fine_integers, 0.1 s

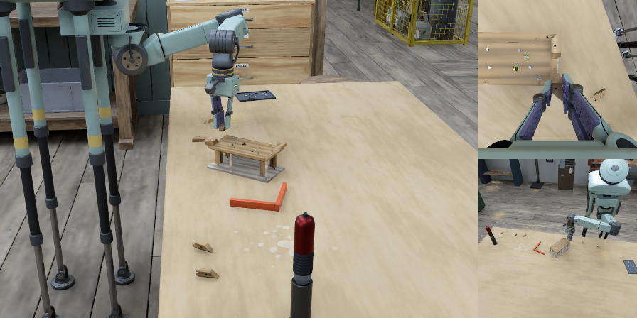R 521 -322 118, 0 0 -100, -83 56 1, 17. Base. Camera 429 -2030 760, 7 91 -41, 100 -8 0
52082,-32171,11762,14771,-27706,-90,1661,0,0,0

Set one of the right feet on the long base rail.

52088,-32779,10763,14411,-27819,35,0,-11,-11,1
